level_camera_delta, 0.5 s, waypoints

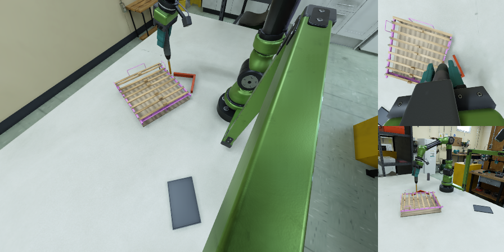R -111 304 581, -29 95 14, 43 0 90, 35. Camera 528, 0 88 47, 100 0 0

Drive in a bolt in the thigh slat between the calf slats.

R499500497500500500465
